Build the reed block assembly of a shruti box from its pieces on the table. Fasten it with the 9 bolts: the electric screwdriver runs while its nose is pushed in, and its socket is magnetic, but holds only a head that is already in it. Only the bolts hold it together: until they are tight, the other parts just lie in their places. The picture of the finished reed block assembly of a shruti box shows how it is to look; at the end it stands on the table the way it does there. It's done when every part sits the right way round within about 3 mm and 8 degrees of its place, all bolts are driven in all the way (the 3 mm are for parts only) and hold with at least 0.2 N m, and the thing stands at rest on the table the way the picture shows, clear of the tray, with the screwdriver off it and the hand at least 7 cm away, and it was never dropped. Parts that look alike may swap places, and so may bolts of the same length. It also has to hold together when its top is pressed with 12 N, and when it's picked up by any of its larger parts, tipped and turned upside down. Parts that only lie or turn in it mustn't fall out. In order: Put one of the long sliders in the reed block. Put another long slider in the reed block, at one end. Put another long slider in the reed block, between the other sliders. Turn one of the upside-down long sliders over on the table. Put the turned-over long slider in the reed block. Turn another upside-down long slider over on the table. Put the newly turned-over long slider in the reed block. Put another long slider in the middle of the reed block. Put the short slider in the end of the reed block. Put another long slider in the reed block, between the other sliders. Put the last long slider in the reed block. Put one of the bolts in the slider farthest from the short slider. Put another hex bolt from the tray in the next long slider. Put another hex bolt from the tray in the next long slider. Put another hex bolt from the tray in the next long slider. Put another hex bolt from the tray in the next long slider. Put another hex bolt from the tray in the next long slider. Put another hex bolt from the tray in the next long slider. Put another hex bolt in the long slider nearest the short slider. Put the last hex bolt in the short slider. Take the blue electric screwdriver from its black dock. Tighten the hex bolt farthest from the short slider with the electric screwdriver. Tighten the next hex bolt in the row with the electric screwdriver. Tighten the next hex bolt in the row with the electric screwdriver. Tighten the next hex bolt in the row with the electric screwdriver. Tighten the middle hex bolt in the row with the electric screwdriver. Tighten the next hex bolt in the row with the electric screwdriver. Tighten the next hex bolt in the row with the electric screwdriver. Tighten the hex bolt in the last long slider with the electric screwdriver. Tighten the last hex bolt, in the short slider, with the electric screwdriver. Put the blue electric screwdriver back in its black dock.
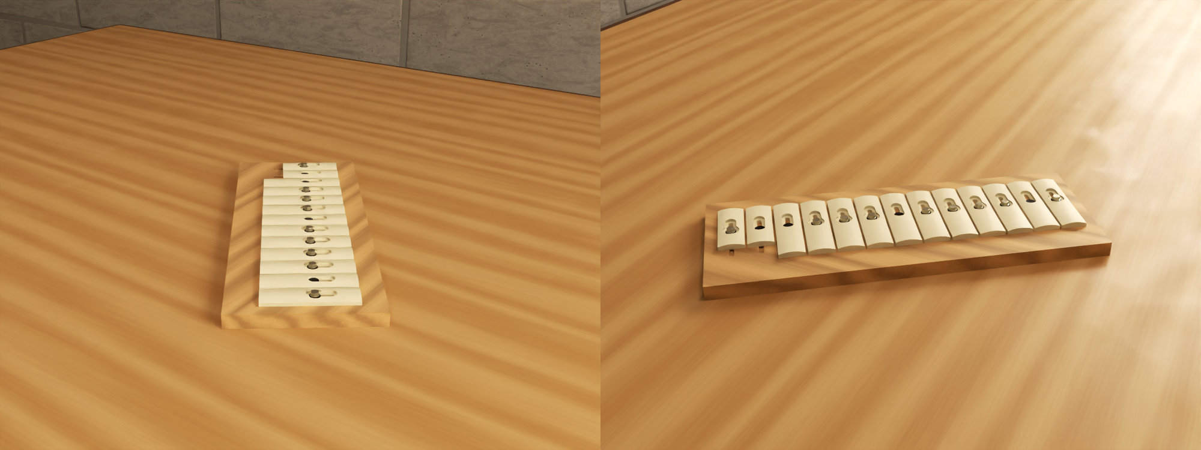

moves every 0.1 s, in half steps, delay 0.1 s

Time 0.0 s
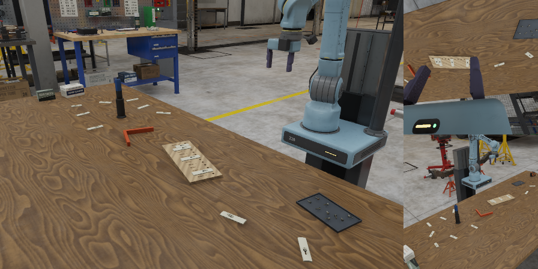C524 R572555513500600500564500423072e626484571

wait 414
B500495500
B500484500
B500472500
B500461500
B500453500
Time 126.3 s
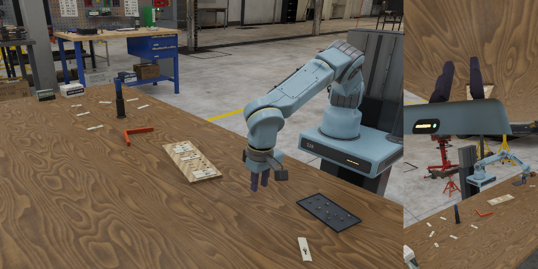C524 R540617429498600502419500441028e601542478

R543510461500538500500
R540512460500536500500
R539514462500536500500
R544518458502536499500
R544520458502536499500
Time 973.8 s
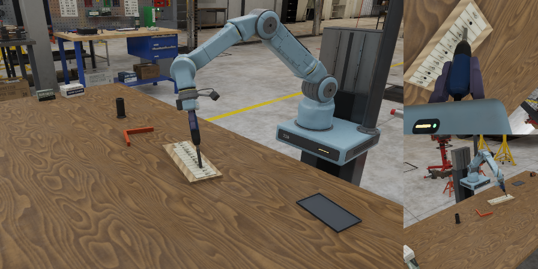C524 R495602498518591462488464408028e554521548

R496502511492500496500
R498496504496500498500
R498490501
R500486500501500502500
R500484497504500502500
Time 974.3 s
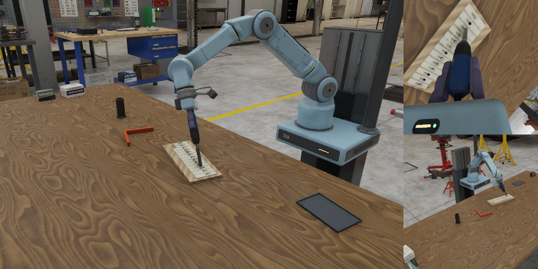C524 R495601500520588457487459410028e553522551

R501482492511500504500
R502480486518500507500
R505480479526500511500
R505482476529500513500
R505488474532500513500
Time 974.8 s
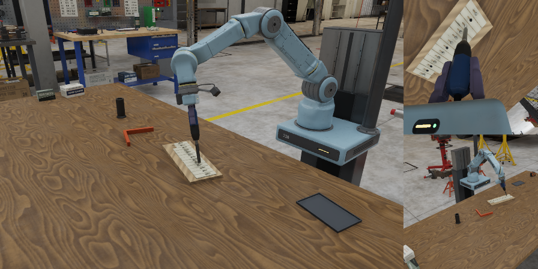C524 R495596496513595472490473404028e557520545

R505494474531500515500
R505500476527500513500
R504502482523500511500
R503506488516500508500
R503506490511500504500
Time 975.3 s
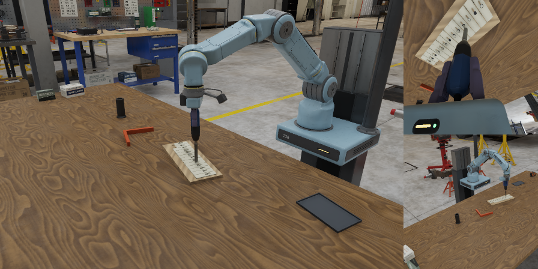C524 R497596490502600497491497400028e564522532

hold
hold
hold
hold
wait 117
R503500500500494500500
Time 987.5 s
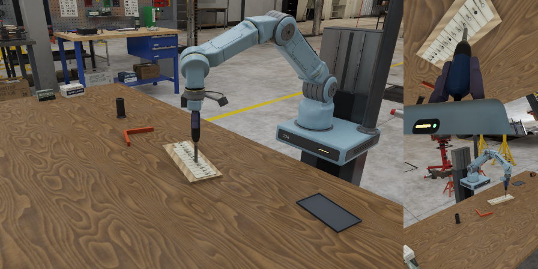C524 R497597490501600500491500400028e565523529

R504500499500488500500
R506500501500480500500
R508500501500472500500
R510500503500468500500
R508500501500470500500
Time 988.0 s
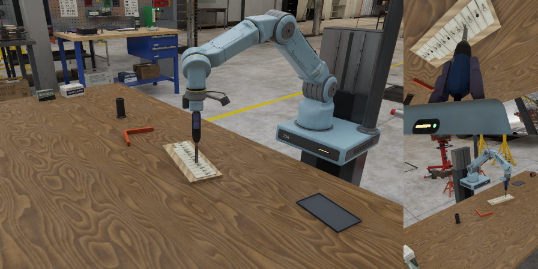C524 R498597490501600500506500400028e565522530

R507500502500474500500
R506500501501478502500
R506500501501484502500
R503500500500490500500
R501498502
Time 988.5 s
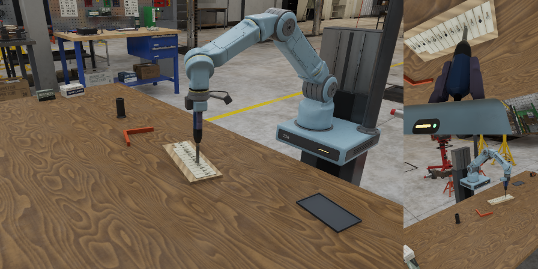C524 R500598490500600500529500404028e565520532

hold
hold
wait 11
R500500500
R500504500
R503506500
